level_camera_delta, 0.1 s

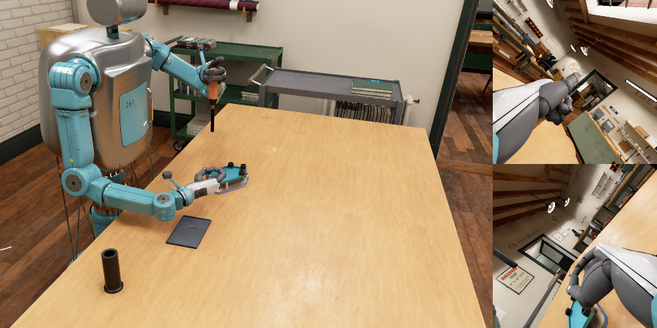R -76 649 1245, 19 -19 96, 98 0 -19, 0, tips 18 41 105, 19 54 107, 6 45 63. L -122 341 1244, -50 -13 -86, -87 7 50, 0, tips 65 -95 80, 23 -37 62, 5 -34 58. Base. Camera 783, 2 45 89, 100 -4 0

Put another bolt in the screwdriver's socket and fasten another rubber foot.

R504495505500500500501t500504498i500497498 L500500500500500500500t500500500i500497497m501495496
